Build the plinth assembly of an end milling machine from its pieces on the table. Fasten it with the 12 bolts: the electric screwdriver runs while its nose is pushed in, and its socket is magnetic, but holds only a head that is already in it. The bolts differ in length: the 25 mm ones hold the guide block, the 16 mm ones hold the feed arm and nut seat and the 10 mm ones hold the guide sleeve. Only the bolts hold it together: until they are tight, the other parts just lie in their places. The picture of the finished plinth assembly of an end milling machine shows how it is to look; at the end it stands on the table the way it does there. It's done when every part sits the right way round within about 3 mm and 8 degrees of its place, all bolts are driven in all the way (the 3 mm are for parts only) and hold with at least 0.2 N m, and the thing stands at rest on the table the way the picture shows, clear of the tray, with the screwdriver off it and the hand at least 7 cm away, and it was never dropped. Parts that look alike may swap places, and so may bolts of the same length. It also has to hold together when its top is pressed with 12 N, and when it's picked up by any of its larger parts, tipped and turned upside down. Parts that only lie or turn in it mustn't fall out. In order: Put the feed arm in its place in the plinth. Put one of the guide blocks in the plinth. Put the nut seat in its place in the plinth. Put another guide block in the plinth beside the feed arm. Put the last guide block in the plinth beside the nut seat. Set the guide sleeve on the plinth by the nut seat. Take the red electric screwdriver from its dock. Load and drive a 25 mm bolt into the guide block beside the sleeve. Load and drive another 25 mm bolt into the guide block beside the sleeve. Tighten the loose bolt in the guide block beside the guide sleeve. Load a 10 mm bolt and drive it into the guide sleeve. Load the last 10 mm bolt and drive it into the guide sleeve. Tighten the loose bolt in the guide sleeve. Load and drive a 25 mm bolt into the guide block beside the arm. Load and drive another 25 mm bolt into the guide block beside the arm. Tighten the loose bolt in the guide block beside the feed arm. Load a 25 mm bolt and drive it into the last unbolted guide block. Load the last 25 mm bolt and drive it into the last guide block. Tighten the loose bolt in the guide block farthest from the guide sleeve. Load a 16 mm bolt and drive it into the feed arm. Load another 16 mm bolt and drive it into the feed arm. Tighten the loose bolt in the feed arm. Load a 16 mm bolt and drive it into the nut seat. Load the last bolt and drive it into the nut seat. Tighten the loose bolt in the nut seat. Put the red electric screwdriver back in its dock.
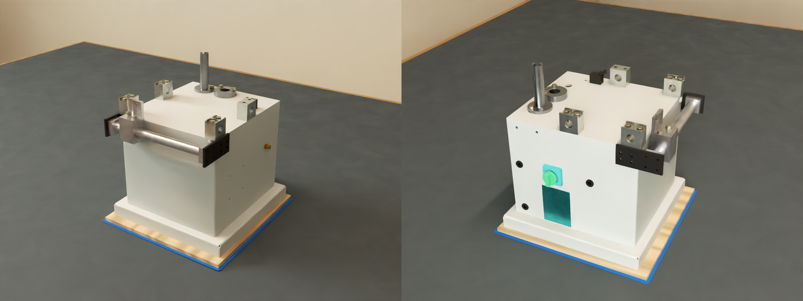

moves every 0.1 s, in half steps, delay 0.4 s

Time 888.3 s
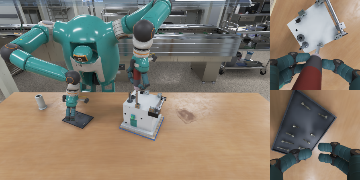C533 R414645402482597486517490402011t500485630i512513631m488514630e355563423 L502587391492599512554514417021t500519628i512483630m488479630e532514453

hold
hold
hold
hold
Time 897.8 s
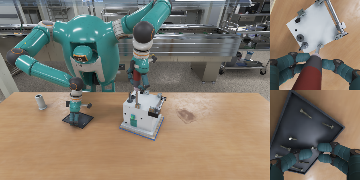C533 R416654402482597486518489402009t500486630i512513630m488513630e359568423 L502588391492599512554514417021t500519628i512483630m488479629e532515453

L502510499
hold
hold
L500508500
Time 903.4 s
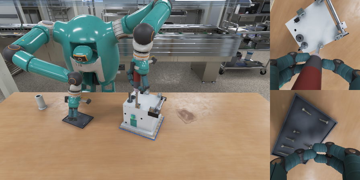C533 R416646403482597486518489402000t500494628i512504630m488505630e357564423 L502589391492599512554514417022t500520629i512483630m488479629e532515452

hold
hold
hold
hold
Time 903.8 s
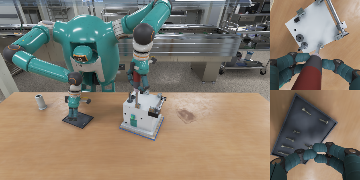C533 R416646403482597486518489402000t500494628i512504630m488505630e357564423 L502589391492599512554514417022t500520629i512483630m488479629e532515452

hold
hold
hold
hold
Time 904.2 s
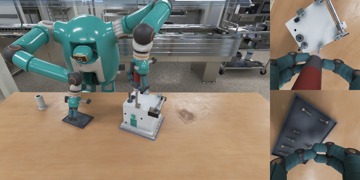C533 R416646403482597486518489402000t500494628i512504630m488505630e357564423 L502589391492599512554514417022t500520629i512483630m488479629e532515452

hold
hold
hold
hold
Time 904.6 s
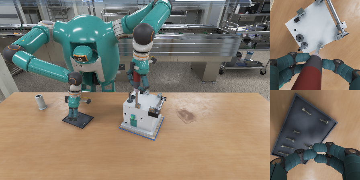C533 R416646403482597486518489402000t500494628i512504630m488505630e357564423 L502589391492599512554514417022t500520629i512483630m488479629e532515452

hold
hold
hold
hold
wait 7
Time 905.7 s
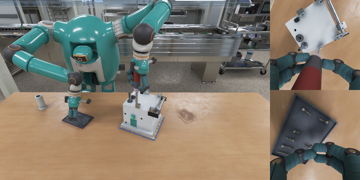C533 R416646403482597486518489402000t500494628i512504630m488505630e357564423 L502589391492599512554514417022t500520629i512483630m488479629e532515452

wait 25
Lt500489495
hold
hold
hold
hold
hold
hold
hold
hold
hold
hold
hold
Li500513493
hold
hold
hold
Ri500499499
hold
hold
Ri500499500
hold
hold
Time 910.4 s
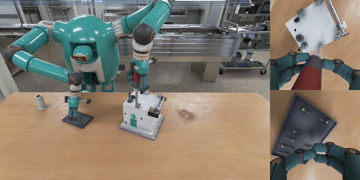C533 R416646403482597486518489402000t500494628i512504630m488505630e357564423 L502589391492599512554514417022t500520629i512483630m488479629e532515452

hold
hold
hold
hold
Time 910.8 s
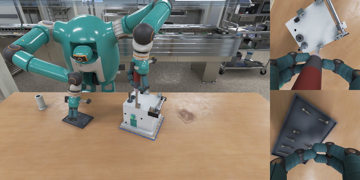C533 R416646403482597486518489402000t500494628i512504630m488505630e357564423 L502589391492599512554514417022t500520629i512483630m488479629e532515452

hold
hold
hold
hold
hold
hold
hold
hold
hold
hold
hold
Li500512493
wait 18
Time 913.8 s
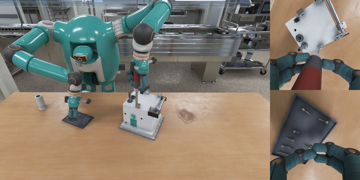C533 R416646403482597486518489402000t500494628i512504630m488505630e357564423 L502589391492599512554514417022t500520629i512483630m488479629e532515452

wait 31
Lm500510495
hold
hold
hold
hold
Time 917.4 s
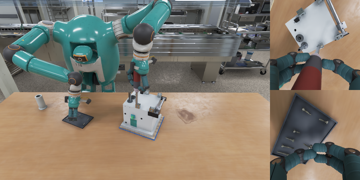C533 R416646403482597486518489402000t500494628i512504630m488505630e357564423 L502589391492599512554514417022t500520629i512483630m488479629e532515452

hold
hold
hold
Li500512494
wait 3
L503502501
L503490501
L501486502
L500484500t500489494i500512493
L503482498
L506490498
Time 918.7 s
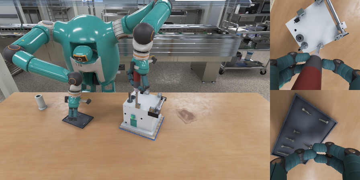C533 R416647403482597486518489402000t500494628i512504630m488505630e357564423 L502588391492599512554514417022t500520629i512483630m488479629e532515453

L508500497
L510502493
L510500493
L508498497
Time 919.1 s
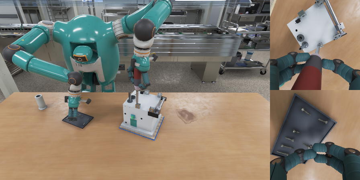C533 R416646402482597486518489402000t500494628i512504630m488505630e357564423 L503586391492599512554514417021t500520629i512483631m488479629e532515453

L504498499
hold
hold
hold
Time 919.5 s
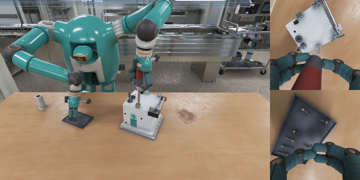C533 R416646402482597486518489402000t500494628i512504630m488505630e357564423 L505586390492599512554514417021t500520629i512483631m488479629e532515453

L500500500
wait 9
Lt500488494
hold
hold
hold
hold
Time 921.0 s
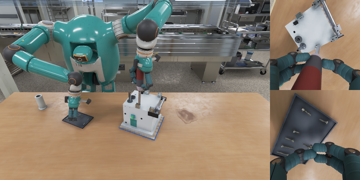C533 R416647402482597486518489402000t500494628i512504630m488505630e357564423 L505586389492599512554514417021t500520629i512483631m488479629e532515453

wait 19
Lt500488493
hold
hold
hold
hold
hold
hold
hold
hold
hold
hold
hold
hold
L500500500
L500504500
hold
L499502498
L497502499
hold
L501500502
L503500501
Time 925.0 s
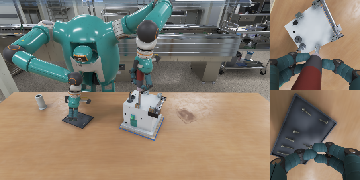C533 R416647402482597486518489402000t500494628i512504630m488505630e357564423 L505587389492599512554514417021t500520629i512483631m488479629e532516453

L500504500
L500504500
L500504500
L500506500m500510496
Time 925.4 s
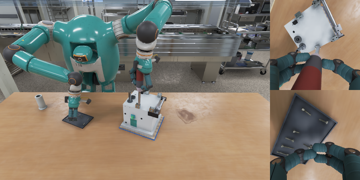C533 R416647402482597486518489402000t500494628i512504630m488505630e357564423 L505587389492599512554514417021t500519629i512483631m488479629e532516452

hold
L502508499
hold
hold
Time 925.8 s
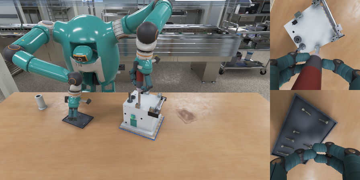C533 R416646403482597486518489402000t500494628i512504630m488505630e357564423 L505588389492599512554514417021t500519629i512483630m488479629e532516452

L500506500
L500508500e498496501
L500510500
L500510500
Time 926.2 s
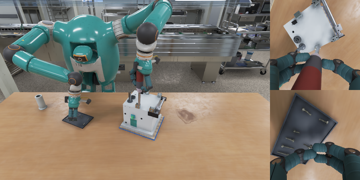C533 R416647403482597486518489402000t500494628i512504630m488505630e357564423 L505588389492599512554515417021t500519629i512483630m488479629e532516452

hold
hold
L501508502
hold
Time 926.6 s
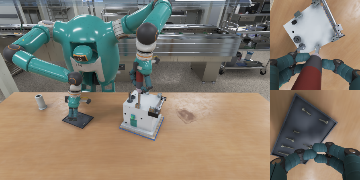C533 R416647403482597486518489402000t500494628i512504630m488505630e358564423 L505589389492599512554514417021t500519629i512483630m488479629e532516452

L503508501
hold
L501510502
hold
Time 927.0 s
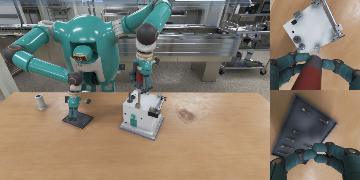C533 R416647403482597486518489402000t500494628i512504630m488505630e358564423 L505589389492599512554514417021t500519629i512483630m488479629e532516452

hold
hold
hold
hold
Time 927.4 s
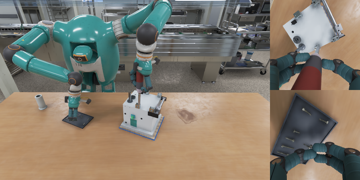C533 R416647403482597486518489402000t500494628i512504630m488505630e357564423 L505589389492599512554514417021t500519629i512483630m488479629e532516452

hold
hold
hold
hold
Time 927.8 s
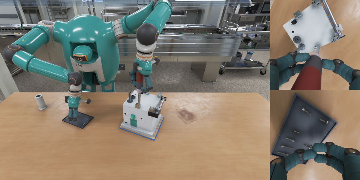C533 R416647403482597486518489402000t500494628i512504630m488505630e357564423 L505589389492599512554514417022t500519629i512483630m488479630e532516452

hold
hold
hold
hold
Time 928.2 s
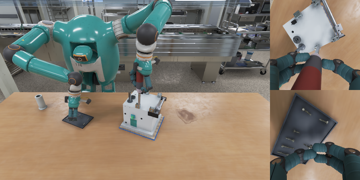C533 R416647403482597486518489402000t500494628i512504630m488505630e357564423 L505589389492599512554514417022t500519629i512483630m488479630e532516452

hold
hold
hold
hold
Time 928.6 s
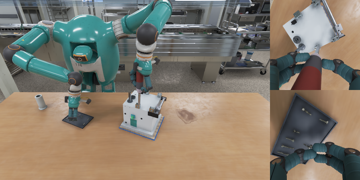C533 R416646403482597486518489402000t500494628i512504630m488505630e357564423 L505589389492599512554514417022t500519629i512483630m488479630e532516452

hold
hold
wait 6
Lm500510495
hold
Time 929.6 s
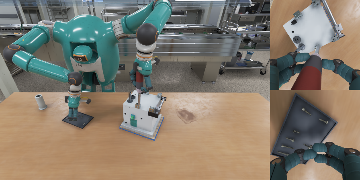C533 R416646403482597486518489402000t500494628i512504630m488505630e357564423 L505589389492599512554514417022t500519629i512483630m488479630e532516452

hold
hold
hold
hold
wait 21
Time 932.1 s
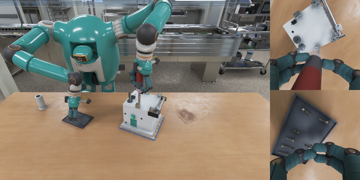C533 R416646403482597486518489402000t500494628i512504630m488505630e357564423 L505589389492599512554514417022t500519629i512483630m488479630e532516452

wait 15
R505496497501502494500 L501506502
R514490493503508483500 L501502502
R531480489507514467500 L501492502
R547470483512522446500 L501482502
R556462479519528435500m500499500 L494474502
R560458479524530431500 L481464501
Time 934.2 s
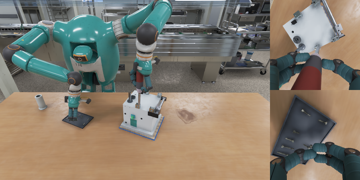C533 R418645402487598487515489402000t500494628i512504630m488505630e356564423 L505589389492599512554514417022t500519629i512483630m488479630e532516452

R564460481528528431500 L464472497
R564462481531526431500 L445480493
R566464480535524431500e483574518 L431484491
R568466479539522433500 L422486492e460484476
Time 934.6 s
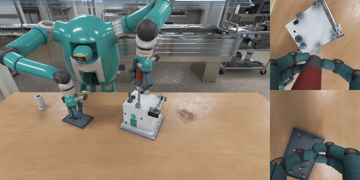C533 R430638398529596498494500400000t500494628i512504630m488505630e344569425 L504584390492599512554514417022t500519629i512483631m488479630e532514453

R568468479543518435500e529590526 L421486493
R567458477545516434500 L422478495
R568458479546512436500 L425482495
R567476484549506441500 L428496497
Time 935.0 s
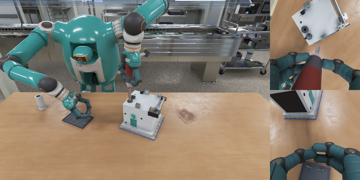C533 R446629394572569511484533407000t500494628i512504630m488504630e341584429 L490581388492599512554515417022t500519629i512483631m488479630e525512448

R559476484542502448500 L439490495
R544482490530500463500 L455490497
R526490495517500479500 L473496499
R511496498506502491500
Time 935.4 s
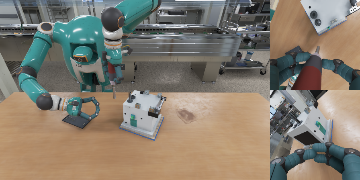C533 R459621390594529519496563423000t500494628i512504630m488504630e351596434 L475578387492599512554514417022t500519629i512483631m488479630e518508445

hold
hold
L501498502
hold
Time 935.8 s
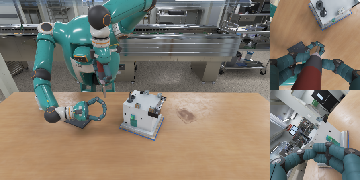C533 R467616388598501522513576436000t500494628i512504630m488504630e370600437 L467576387492599512554514417021t500519629i512483631m488479630e511507442

L500498500
hold
hold
hold
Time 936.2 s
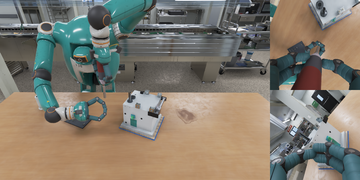C533 R467616388598501521513576436000t500494628i512504630m488504630e369601437 L467576387492599512554514417021t500519629i512483631m488479630e512507442

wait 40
L500502500500494500500
L498508501501488502500
L499518503501478502500
L501526502500468500500
L501528502500464500500
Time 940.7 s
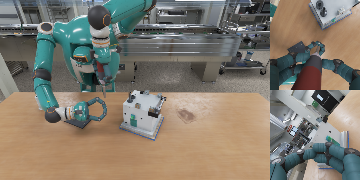C533 R467617388598501521513576436000t500494628i512504630m488504630e369601437 L467577387492599512555514418021t500519629i512483631m488479630e512507442

L501528502500464500500
L499522503500470500500
L498514501500478500500
L498506501500488500500
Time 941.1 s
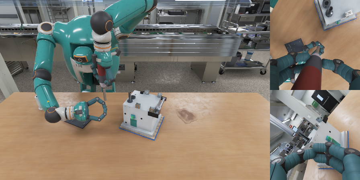C533 R467617388598501521513576436000t500494628i512504630m488504630e369601437 L467581387490599511569515429021t500519629i512483631m488479630e513508442

hold
hold
L500498500
hold
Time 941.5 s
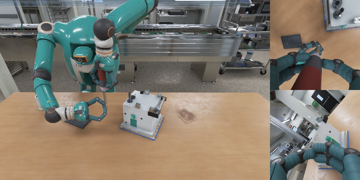C533 R467617388598501521513576436000t500494628i512504630m488504630e369601437 L467586387488599509582515444021t500519629i512483631m488479630e514509442

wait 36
L500500500
L503506501500498500500
L503510501
L502510499
R500498500 L500508500
L498508501
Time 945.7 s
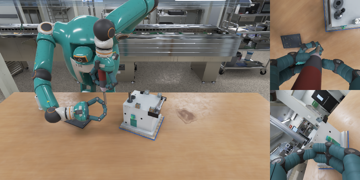C533 R467617388598501521513576436000t500494628i512504630m488504630e369601437 L467586387488599509582515444021t500519629i512483631m488479630e514509442

hold
L500502500
L500502500500498500500m500510496
L500502500500492500500
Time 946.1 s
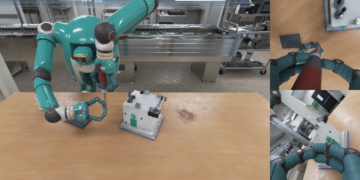C533 R467616388598501521513576436000t500494628i512504630m488504630e369601437 L467589387488599508582515445021t500519629i512483631m488479630e514510442

hold
L500500500498510501500
L500500500500516500500
L498500501501498502500
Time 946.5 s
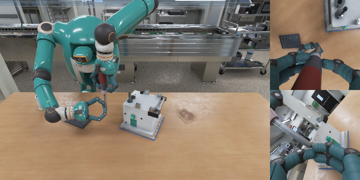C533 R467616388598501521513576436000t500494628i512504630m488504630e369601437 L467589387488599508583515446021t500519629i512483631m488479630e514510442

L498500504500484500500
L502500503500500500500
L503500501500516500500
R500500500 L503502498501504502500
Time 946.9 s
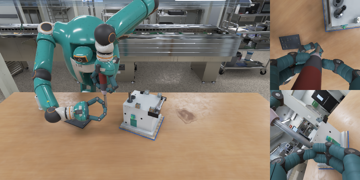C533 R467616388598501521513576436000t500494628i512504630m488504630e369601437 L467590387487599509582515444021t500520629i512483631m488479630e514510442

L501502497500490500500e496494501
L498500501500496500500
L497500502500506500500
L500502500500502500500
